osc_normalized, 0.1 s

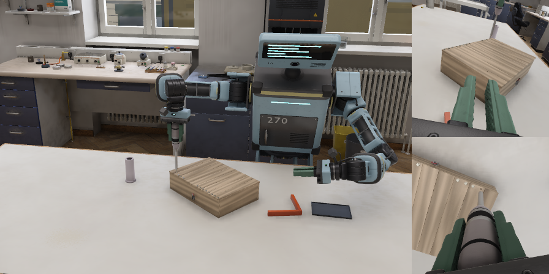R 476 -453 1002, 3 0 -100, -9 -100 0, 32. L 567 30 937, -8 -98 -16, -100 8 0, 13. Base. Camera 2054 -68 1643, -92 -15 -37, -17 99 1

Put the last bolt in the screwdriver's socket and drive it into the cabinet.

[0.008, 0.004, -0.021, 0.000, 0.000, 0.000, 1.00, 0.000, 0.000, 0.000, 0.000, 0.000, 0.000, 0.76, 0.000, 0.000, 0.000]
